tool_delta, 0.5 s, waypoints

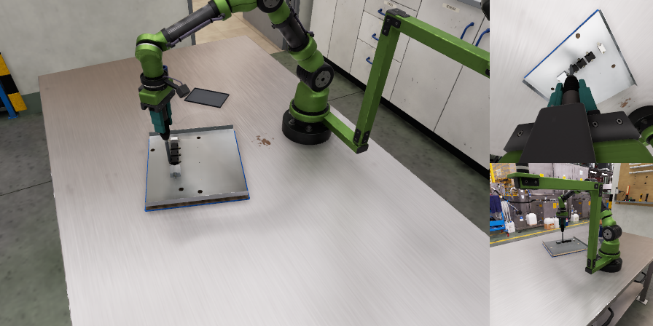R -223 593 811, 0 100 0, 33 0 94, 30. Camera 752, 0 67 74, 100 0 0

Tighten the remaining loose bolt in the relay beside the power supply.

R500500508500500500470
